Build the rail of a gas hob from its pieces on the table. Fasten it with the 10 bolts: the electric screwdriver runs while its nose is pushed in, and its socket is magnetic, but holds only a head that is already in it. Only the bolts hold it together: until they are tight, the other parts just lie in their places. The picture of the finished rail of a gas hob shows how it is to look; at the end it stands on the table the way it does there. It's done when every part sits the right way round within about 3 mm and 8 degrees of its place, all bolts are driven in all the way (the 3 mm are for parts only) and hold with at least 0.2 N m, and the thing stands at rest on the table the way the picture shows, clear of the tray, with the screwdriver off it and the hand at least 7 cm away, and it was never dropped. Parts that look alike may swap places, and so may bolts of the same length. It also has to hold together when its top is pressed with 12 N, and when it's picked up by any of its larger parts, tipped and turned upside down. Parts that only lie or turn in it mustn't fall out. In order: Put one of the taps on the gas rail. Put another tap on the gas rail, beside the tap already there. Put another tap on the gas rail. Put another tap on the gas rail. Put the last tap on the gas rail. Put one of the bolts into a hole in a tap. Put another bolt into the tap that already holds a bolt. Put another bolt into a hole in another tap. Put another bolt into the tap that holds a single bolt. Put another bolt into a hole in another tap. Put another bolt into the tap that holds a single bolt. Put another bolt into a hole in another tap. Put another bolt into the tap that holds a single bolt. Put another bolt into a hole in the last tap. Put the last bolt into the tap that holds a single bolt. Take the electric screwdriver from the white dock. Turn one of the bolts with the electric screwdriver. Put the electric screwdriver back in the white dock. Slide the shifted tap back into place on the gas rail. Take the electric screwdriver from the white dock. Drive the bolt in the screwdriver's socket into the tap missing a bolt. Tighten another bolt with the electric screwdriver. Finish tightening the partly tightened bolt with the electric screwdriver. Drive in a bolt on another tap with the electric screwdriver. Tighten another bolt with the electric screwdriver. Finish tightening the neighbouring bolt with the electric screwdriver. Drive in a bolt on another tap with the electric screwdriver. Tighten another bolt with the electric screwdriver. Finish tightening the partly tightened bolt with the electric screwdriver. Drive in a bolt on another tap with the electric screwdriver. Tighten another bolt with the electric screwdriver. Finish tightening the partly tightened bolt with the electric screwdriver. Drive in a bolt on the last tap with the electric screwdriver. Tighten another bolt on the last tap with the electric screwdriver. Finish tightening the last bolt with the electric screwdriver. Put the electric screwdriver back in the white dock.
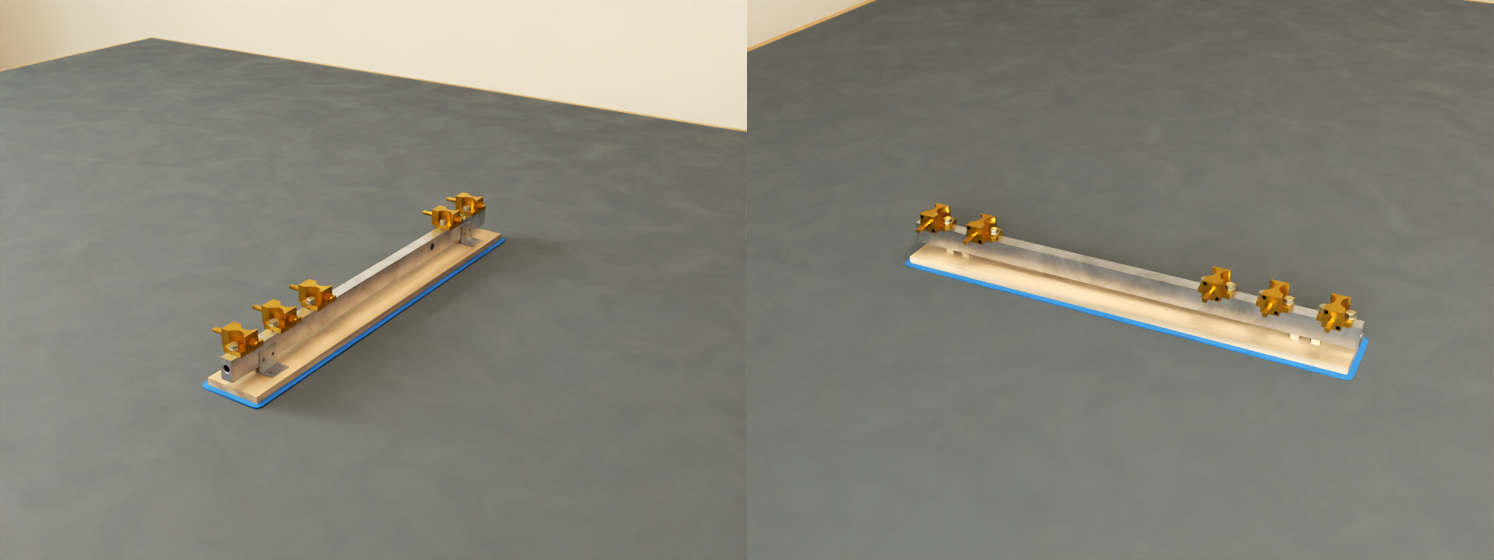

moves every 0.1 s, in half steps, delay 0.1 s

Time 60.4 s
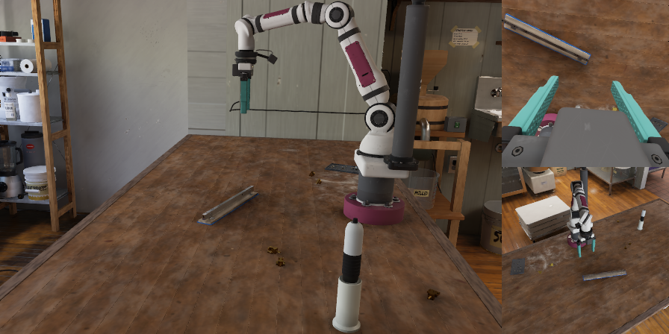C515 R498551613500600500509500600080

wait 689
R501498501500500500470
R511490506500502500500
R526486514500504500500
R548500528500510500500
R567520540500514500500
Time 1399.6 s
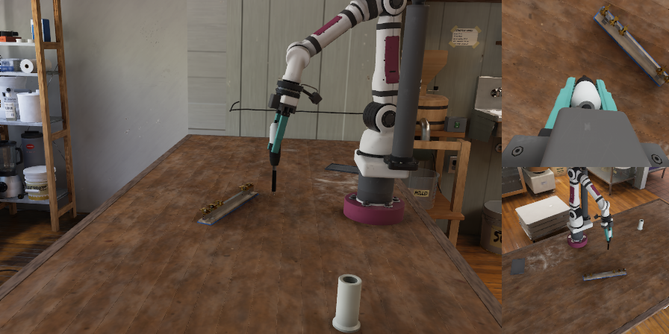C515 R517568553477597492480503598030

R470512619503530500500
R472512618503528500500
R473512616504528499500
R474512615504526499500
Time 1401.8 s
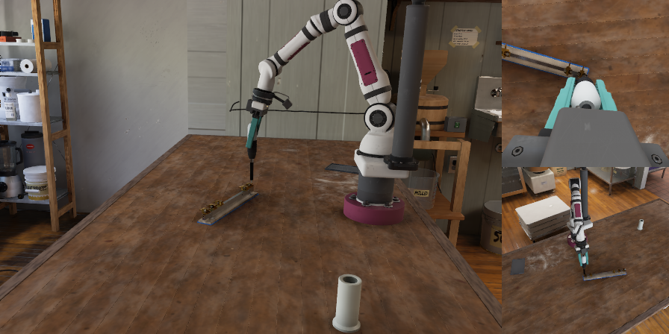C515 R503579615478597504524501597030

hold
hold
hold
hold
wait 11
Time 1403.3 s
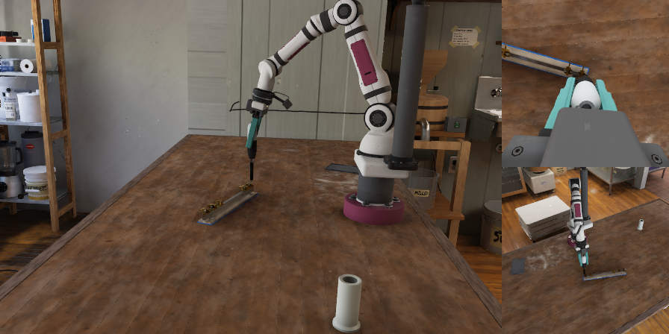C515 R503579615478597504524501597030

hold
hold
hold
hold
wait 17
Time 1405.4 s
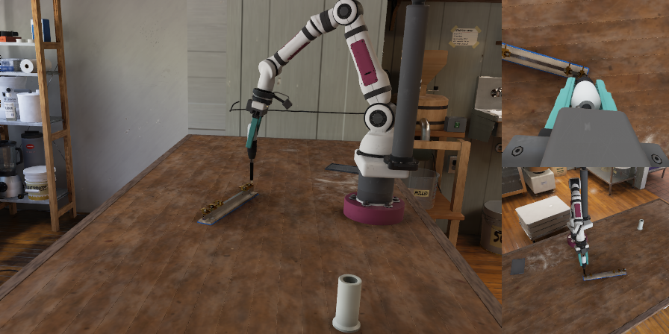C515 R503579615478597504524501597030

hold
hold
hold
hold
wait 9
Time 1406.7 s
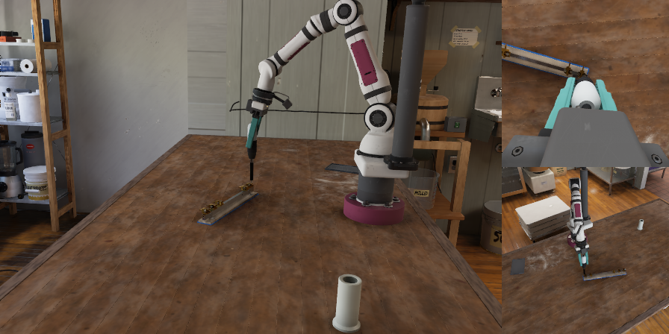C515 R503579615478597504524501597030

hold
hold
hold
hold
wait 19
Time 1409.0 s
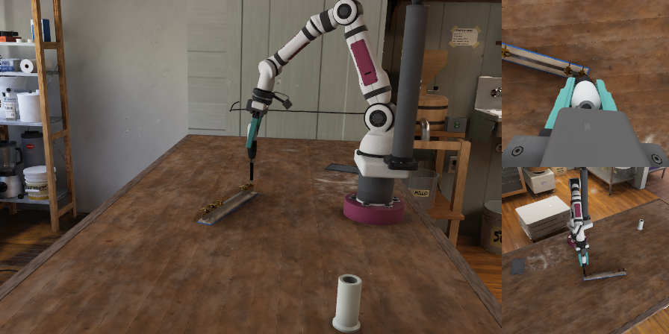C515 R503579615478597504524501597030

hold
hold
hold
hold
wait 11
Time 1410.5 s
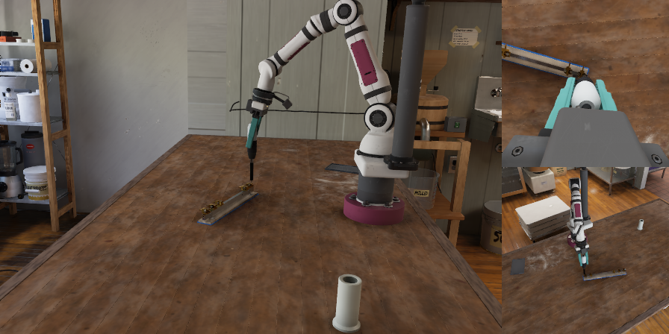C515 R503579615478597504524501597030

hold
hold
hold
hold
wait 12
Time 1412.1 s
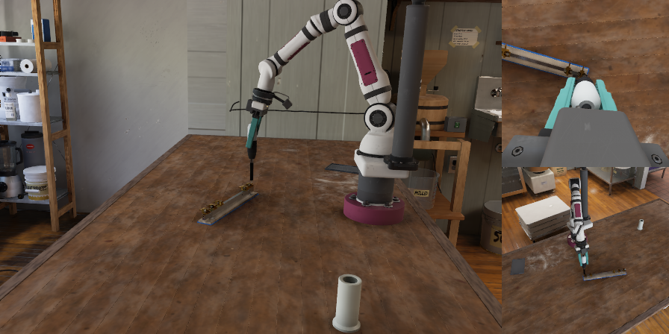C515 R503579615478597504524501597030

hold
hold
hold
hold
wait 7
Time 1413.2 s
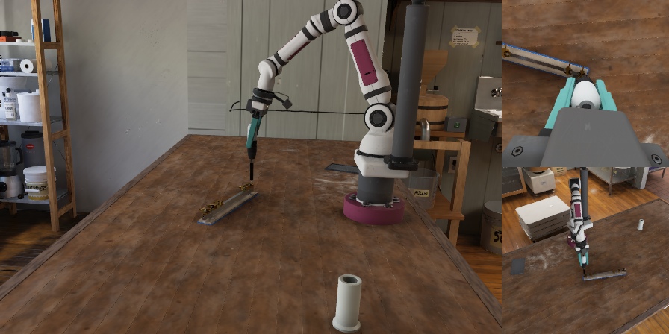C515 R503579615478597504524501597030

R500502500
hold
R500502500
R500502500
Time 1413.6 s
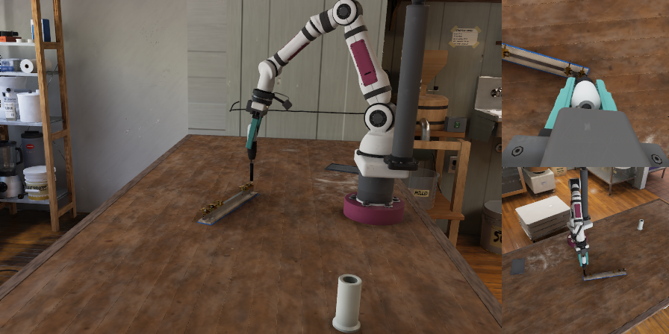C515 R503579615478597504524501597030

hold
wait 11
R500500500
R500502500
R500502500
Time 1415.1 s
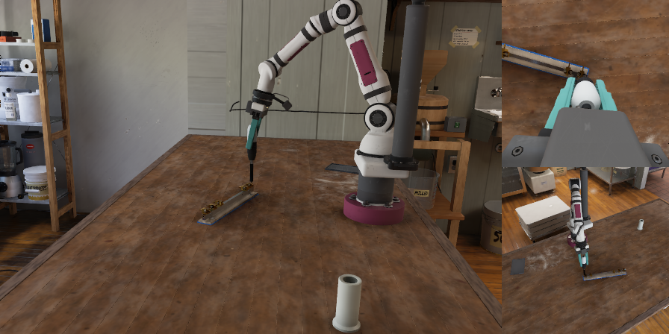C515 R503580615478597504524501597030

R500502500
hold
hold
hold
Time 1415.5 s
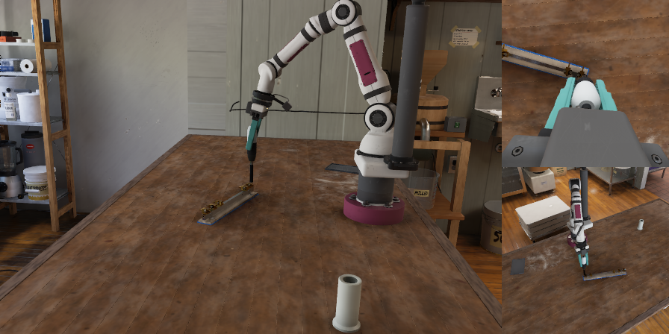C515 R502581615478597504524501597030

hold
hold
hold
hold
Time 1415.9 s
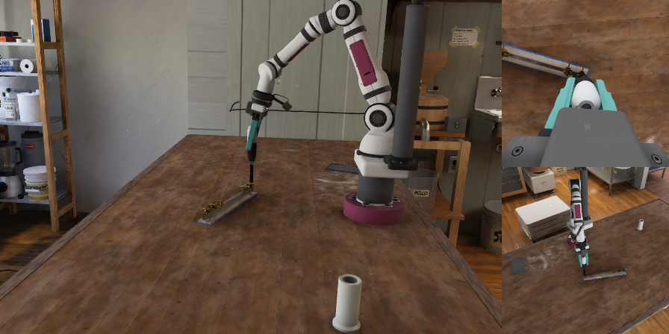C515 R502581615478597504524501597030

hold
hold
hold
hold
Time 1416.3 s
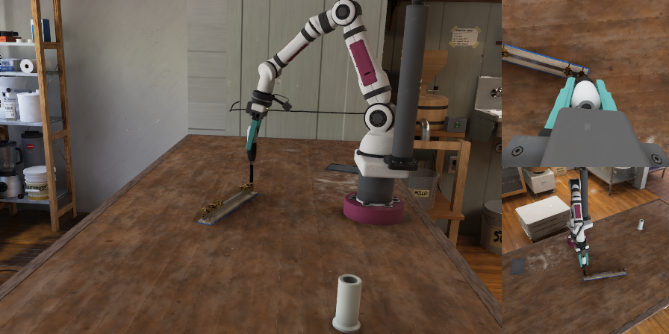C515 R502581615478597504524501597030

hold
R500500500
R500502500
hold
